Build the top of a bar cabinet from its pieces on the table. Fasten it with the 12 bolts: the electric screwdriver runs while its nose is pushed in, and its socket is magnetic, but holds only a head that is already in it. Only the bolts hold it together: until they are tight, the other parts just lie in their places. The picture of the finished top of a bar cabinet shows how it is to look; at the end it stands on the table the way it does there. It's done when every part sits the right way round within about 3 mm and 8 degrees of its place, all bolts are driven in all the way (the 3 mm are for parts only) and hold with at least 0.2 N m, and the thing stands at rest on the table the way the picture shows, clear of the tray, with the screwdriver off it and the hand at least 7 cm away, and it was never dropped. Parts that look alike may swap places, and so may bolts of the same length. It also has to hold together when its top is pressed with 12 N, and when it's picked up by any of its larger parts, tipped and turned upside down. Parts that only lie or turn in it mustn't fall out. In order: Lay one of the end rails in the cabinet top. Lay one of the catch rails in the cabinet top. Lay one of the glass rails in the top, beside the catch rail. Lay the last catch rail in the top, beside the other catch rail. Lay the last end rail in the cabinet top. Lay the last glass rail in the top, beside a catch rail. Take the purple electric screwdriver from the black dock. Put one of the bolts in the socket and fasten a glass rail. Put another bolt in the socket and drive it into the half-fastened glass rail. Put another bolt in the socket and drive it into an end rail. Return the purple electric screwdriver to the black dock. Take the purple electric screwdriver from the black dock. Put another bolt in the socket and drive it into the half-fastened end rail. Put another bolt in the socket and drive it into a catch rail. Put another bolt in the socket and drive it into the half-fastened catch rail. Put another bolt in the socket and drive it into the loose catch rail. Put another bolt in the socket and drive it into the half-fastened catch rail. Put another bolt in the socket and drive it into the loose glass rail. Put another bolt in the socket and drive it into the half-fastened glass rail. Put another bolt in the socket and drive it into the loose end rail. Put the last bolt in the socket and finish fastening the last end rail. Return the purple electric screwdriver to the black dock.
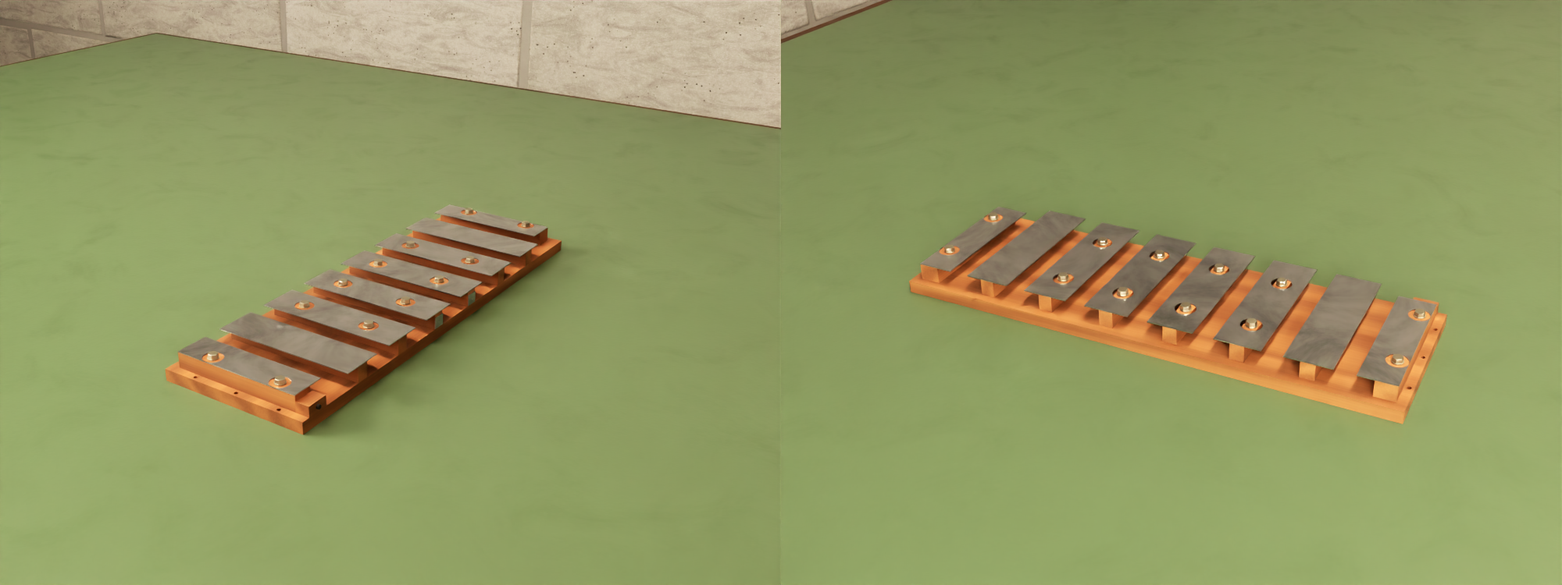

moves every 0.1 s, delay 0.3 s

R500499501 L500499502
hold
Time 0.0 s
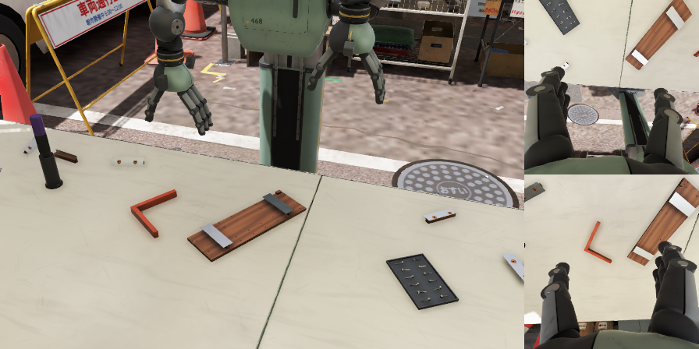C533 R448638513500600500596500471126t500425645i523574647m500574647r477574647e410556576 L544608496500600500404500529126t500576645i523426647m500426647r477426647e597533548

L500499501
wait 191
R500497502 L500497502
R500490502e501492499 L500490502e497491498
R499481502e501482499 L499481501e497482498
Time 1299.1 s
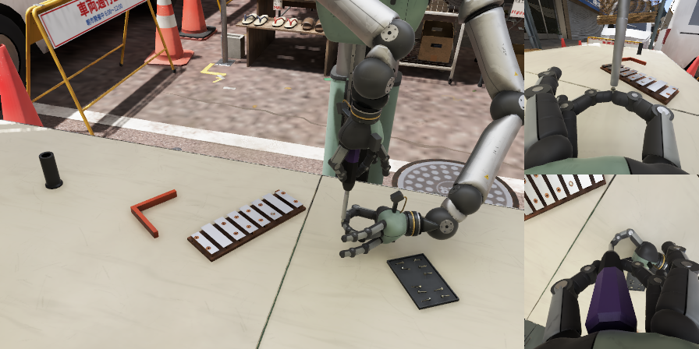C533 R548648473495599512590500543021t500479644i523577645m500518645r477578645e522554531 L546684473400500498498499600000t500508628i523422645m500495631r477423645e655635530

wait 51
R499499502
R499501502
R499503502500499500500
R499503502
R499501502
hold
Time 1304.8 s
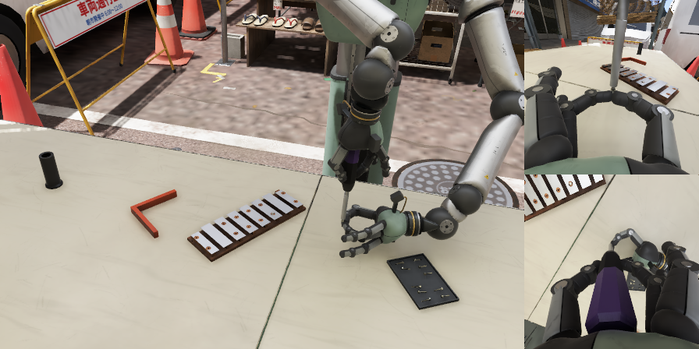C533 R548649473495599512590500543021t500479644i523577645m500518645r477578645e522554531 L546684473400500498498499600000t500508628i523422645m500495631r477423645e655635530

hold
hold
hold
hold
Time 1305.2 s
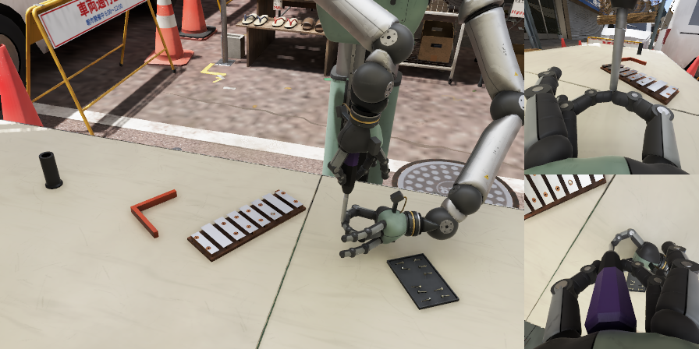C533 R548650473495599512590500544021t500479644i523577645m500518645r477578645e522555531 L546684473400500498498499600000t500508628i523422645m500495631r477423645e655635530

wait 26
R499499502
hold
hold
R499497503
R499496503
R499496503
hold
hold
hold
hold
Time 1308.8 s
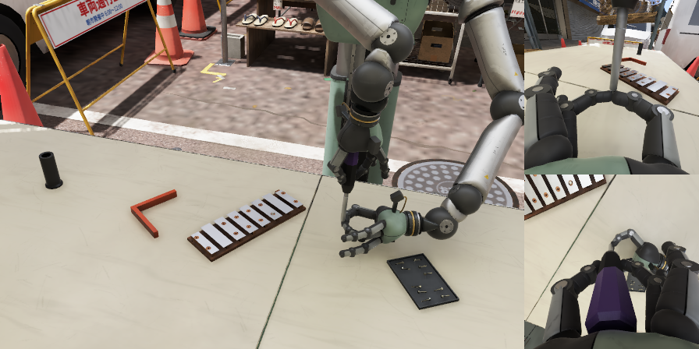C533 R547649473494599512590500544021t500479644i523577645m500518645r477578645e522554531 L546684473400500498498499600000t500509628i523422645m500495631r477423645e655635530

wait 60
Lt500498499m500504498
Lt500499500m500501500
Lt500501500m500499500
hold
Lt500502500m500498500
Lt500503500i500493497m500496500r500493497
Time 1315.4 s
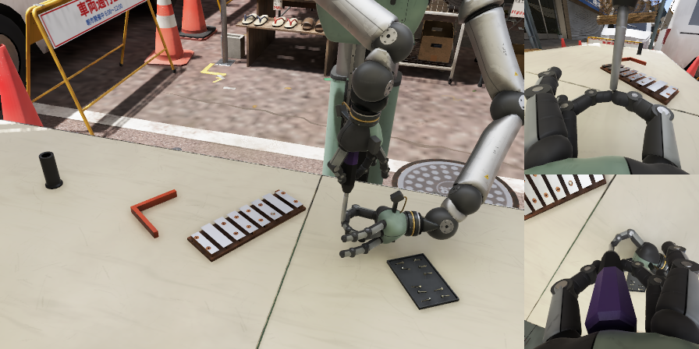C533 R548649473494599512590500544021t500479644i523577645m500518645r477578645e522554531 L546684473400500498498499600000t500509629i523422645m500495631r477423645e655635530

Lt500503500i500486492m500495500r500487493
Li500486492r500486492
Li500487491r500487491
Li500489492r500489493
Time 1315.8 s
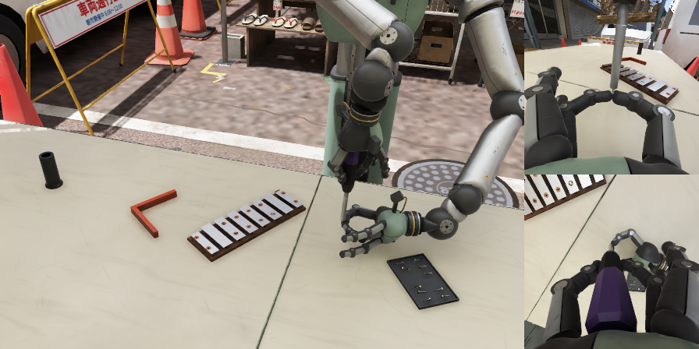C533 R547649473494599512590500544021t500479644i523577645m500518645r477578645e522554531 L546684473400500498498499600001t500511629i523419644m500492631r477419643e655635530

Li500491494r500492494
Lr500494495
R499498502 L500499501i500496497r500497497
R496497502 L503499501
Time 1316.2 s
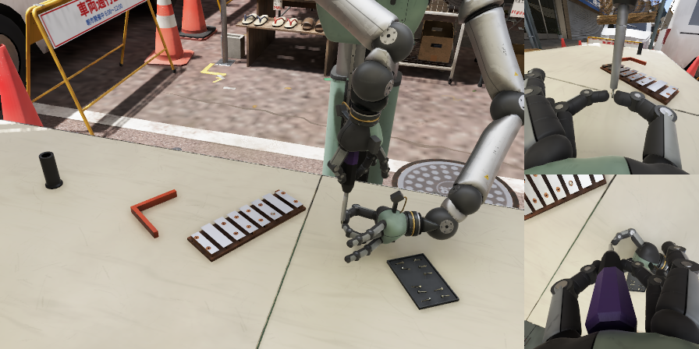C533 R548649473494599512590500544021t500479644i523577645m500518645r477578645e522554531 L546684473400500498498499600006t500512628i523403633m500489631r477402633e655635530

R491495504 L508499501499500499500r500496496
R484494506 L515499499497500494500
R477494509500499500500 L520500495495500487500r500496496
R470496516500497500500 L524500491493502477500r500496496
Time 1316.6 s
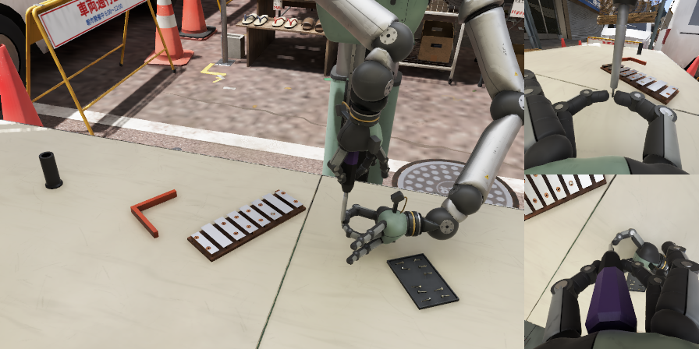C533 R547649473494599512590500544021t500479644i523577645m500518645r477578645e521554531 L547684473400500498498499600006t500512628i523397629m500489631r477401633e655635530

R467499522500496499500e461487507 L526499489490504469500
R465502527500495499500 L527497485488506462500
R465505530500494500500 L527497484487509458500
R465506532501493500500 L527498482488511456500r500496496
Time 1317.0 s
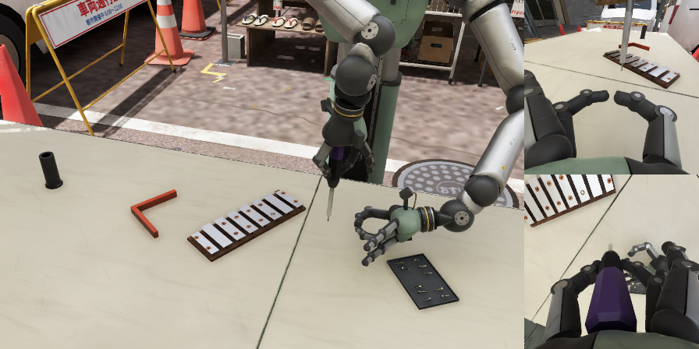C533 R538647477494599512589500546021t500479644i523577645m500518645r477578645e510550532 L555685471402520499500506600006t500512628i523397629m500489631r477402633e665628528

R464505531501493499500 L526500481490513455500e462455458
R464505531500494499500 L524501482492514457500
R465506532500494500500 L521502482495514460500
R468506533501494500500 L516504486497512467500r500496496
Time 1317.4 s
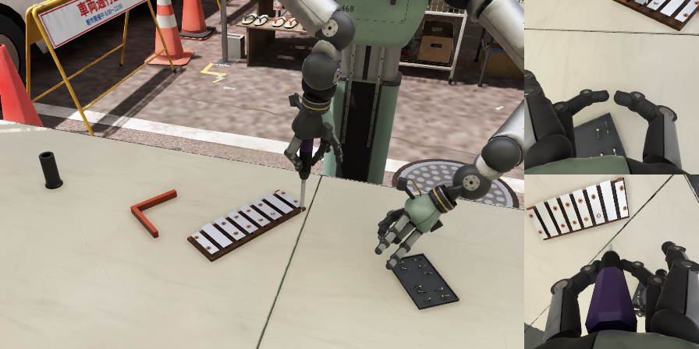C533 R521650490494599512584499555021t500479644i523577645m500518645r477578645e485545539 L570686463437578501523518596006t500512628i523397629m500489631r477402633e663604510

R472507531501495499500 L512504491498509476500
R477509524500496500500 L508505497500505486500
R483510518500497500500e482512509 L503504500500502494500
R491509510501498500500 L501502501r500496497
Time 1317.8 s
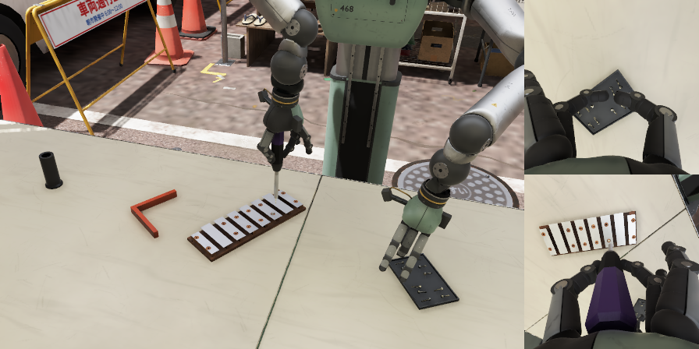C533 R507653502493599511579498561021t500479644i523577645m500518645r477578645e473544546 L579688456481598503546506589006t500512628i523397629m500489631r477403634e645595501

R496508504 L500501501500500499500
R499505501 L500500501
R500502501 Lr500496496
hold
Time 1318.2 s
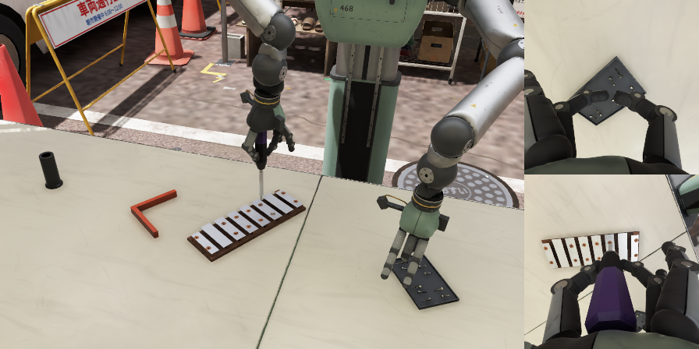C533 R499659509494599512576497565021t500479644i523577645m500518645r477578645e464548551 L582690454494600503550500586006t500512628i523397629m500489631r477402633e636594500

R500499501 Lr500496497
Lr500497498
Lr500497497
hold
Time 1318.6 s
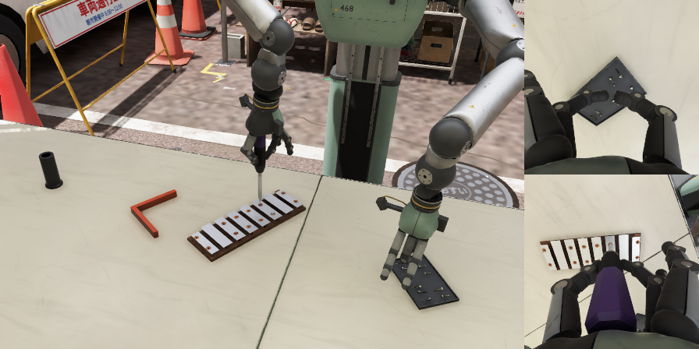C533 R498660509493599512576497565021t500479644i523577645m500518645r477578645e464549551 L582690454495600503550500586006t500512628i523397629m500489631r477401632e635594500

Lr500498498
hold
hold
hold
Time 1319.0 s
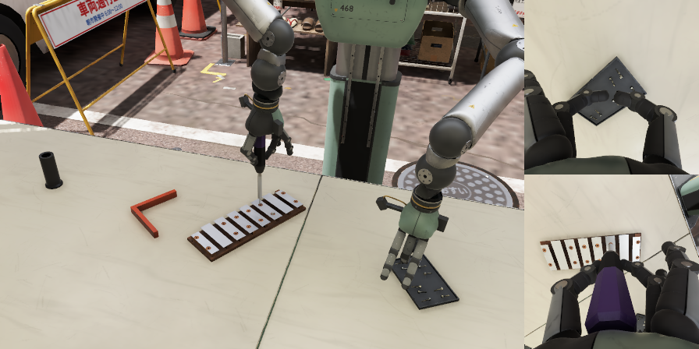C533 R498660509493599512576497565021t500479644i523577645m500518645r477578645e464549550 L582690454495600503550500586006t500512628i523397629m500489631r477399631e635594500

hold
hold
hold
hold
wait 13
